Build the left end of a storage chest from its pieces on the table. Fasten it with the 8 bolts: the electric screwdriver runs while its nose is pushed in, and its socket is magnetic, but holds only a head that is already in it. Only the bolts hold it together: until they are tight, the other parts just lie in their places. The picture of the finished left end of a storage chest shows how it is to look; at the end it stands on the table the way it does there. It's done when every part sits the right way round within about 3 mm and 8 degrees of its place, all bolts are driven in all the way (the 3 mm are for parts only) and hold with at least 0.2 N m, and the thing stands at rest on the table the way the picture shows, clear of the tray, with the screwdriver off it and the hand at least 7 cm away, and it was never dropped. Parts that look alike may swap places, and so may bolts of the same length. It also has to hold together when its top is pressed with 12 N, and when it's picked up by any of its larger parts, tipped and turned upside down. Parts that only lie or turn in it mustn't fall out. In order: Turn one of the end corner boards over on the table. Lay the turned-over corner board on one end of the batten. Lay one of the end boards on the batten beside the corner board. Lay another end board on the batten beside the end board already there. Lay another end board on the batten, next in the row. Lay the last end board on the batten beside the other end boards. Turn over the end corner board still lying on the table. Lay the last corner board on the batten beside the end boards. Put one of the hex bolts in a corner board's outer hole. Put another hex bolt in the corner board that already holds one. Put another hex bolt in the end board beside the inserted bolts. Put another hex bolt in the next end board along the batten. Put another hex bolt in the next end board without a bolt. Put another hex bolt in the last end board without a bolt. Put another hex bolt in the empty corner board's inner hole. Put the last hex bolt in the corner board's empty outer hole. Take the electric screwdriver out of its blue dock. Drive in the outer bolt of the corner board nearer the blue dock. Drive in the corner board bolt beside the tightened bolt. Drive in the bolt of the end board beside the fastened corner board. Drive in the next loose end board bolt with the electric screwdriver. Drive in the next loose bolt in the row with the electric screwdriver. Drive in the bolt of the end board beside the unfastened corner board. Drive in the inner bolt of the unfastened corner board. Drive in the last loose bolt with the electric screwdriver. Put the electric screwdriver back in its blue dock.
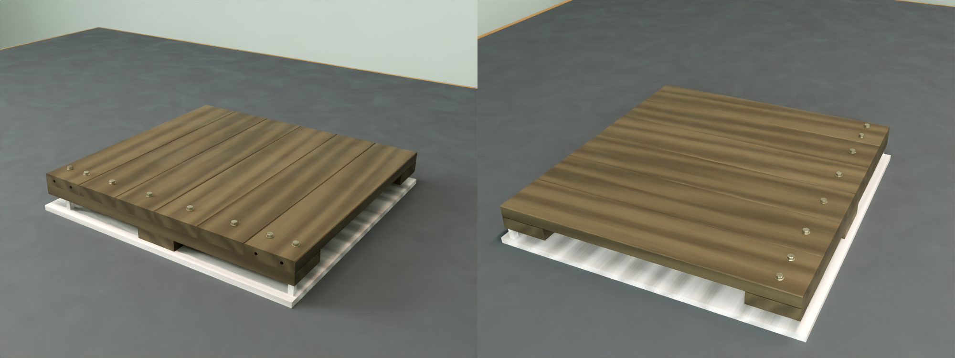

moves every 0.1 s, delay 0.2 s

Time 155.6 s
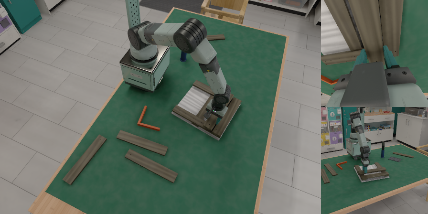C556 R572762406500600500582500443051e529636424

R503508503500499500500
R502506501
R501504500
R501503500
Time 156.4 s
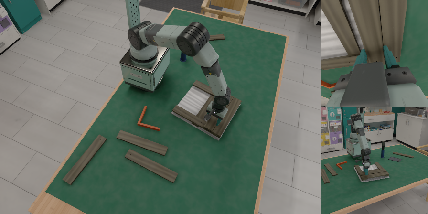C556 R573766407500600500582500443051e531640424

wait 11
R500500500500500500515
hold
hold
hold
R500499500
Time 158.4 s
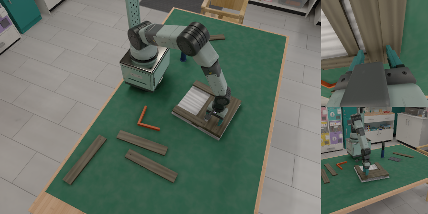C556 R574765408500600500582500443066e531638425

R508500543
R509502542
R506505531
R503507518
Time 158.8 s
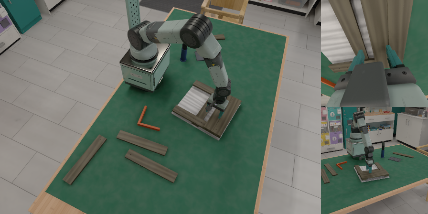C556 R577764425500600500582500443066e537634435

R501508508
R500507503
R500504500
hold
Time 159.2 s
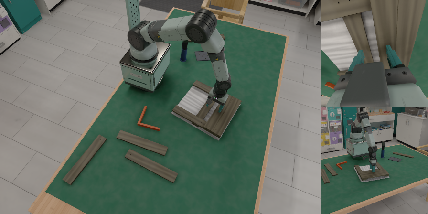C556 R578766430500600500582500443066e540636437

hold
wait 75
R500498500
R500493500
R496484499500501500500
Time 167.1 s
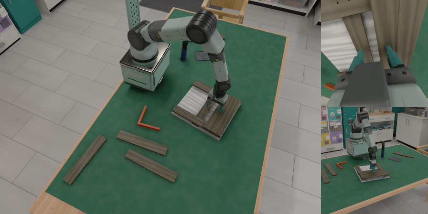C556 R578766430500600500582500443066e540635438

R489474496500503501500e485478504
R477475492499507501500
R464484488499511501500
R456495485499514502500
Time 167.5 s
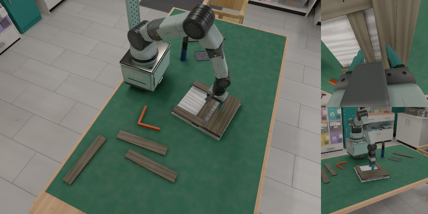C556 R571757427500600499578499438066e535627439

R451500483498515502500
R451501483498514502500
R452500484498514502500
R453501484499515503500
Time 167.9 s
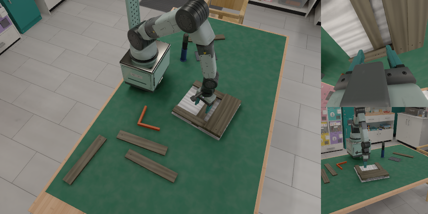C556 R551757420497600497563500422066e528622438

R452502483499515503500
R451502483499515503500
R452500484498514502500
R452500484499514503500
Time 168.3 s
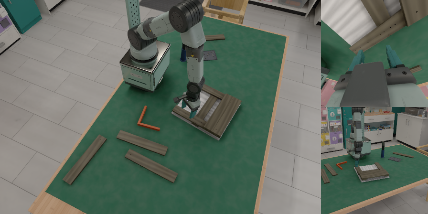C556 R530757413492600496545500410066e522620434

R453500484499515503500
R454501484499515503500
R455501483499514503500
R453502484499514503500
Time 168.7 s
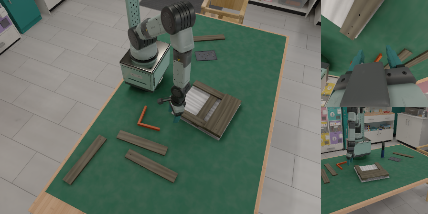C556 R510757406488599497524500403066e514620428

R453502485499514503500
R453501486500514503500
R453500485500515503500
R453501485500515503500
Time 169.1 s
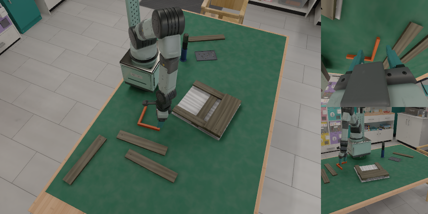C556 R493758401484599499506500400066e504621422

R454501485500515503500
R453501485500515503500
R453501484500514502500
R456501485500513502500
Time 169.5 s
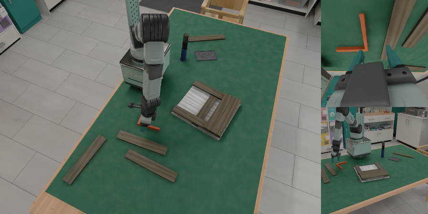C556 R470758393480598504481500402066e491623416

R459500486501513503500
R467500488501510502500
R477501492500507501500
R488500496500504501500
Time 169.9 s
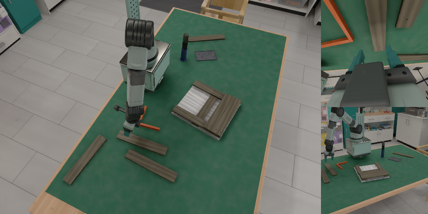C556 R455759388478597508466500406066e479626412

hold
hold
hold
hold
